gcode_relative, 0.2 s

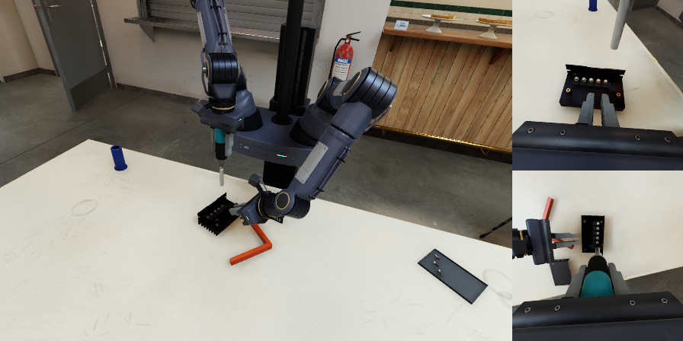R 405 -73 1004, 2 0 -100, -18 -98 0, 33. L 446 -10 825, -24 -78 -58, -96 29 1, 11. Base. Camera 1037 223 1420, -78 -24 -57, -33 94 6

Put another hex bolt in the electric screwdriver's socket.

T1 G91 G1 X0.4 Y0.1 Z5.6 A0.0 B0.0 C0.0 S0.2
T2 G91 G1 X-1.4 Y36.8 Z8.9 A3.6 B5.1 C3.3 S10.8
